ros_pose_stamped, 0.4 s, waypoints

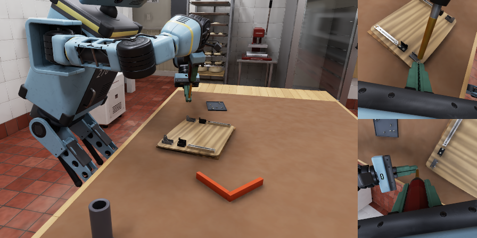R 482 -11 219, -14 39 -91, 46 -79 -41, 30. L 459 54 100, 23 -66 -72, -94 -33 0, 2. Base. Camera 662 -1072 426, -20 92 -35, 98 22 2
right_pose: {position: {x: 0.4818, y: -0.0114, z: 0.2187}, orientation: {x: -0.945, y: -0.246, z: 0.017, w: 0.213}}
right_gripper: {position: 0.0305}
left_pose: {position: {x: 0.4592, y: 0.0536, z: 0.0999}, orientation: {x: 0.756, y: -0.536, z: 0.307, w: 0.217}}
left_gripper: {position: 0.0015}
base: {forward: 0.0000, left: 0.0000, turn_left: 0.000}

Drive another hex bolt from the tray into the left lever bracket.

right_pose: {position: {x: 0.4798, y: -0.0071, z: 0.2099}, orientation: {x: -0.948, y: -0.233, z: 0.017, w: 0.214}}
right_gripper: {position: 0.0003}
left_pose: {position: {x: 0.4591, y: 0.0536, z: 0.1000}, orientation: {x: 0.755, y: -0.536, z: 0.308, w: 0.217}}
left_gripper: {position: 0.0000}
base: {forward: 0.0000, left: -0.0001, turn_left: 0.000}
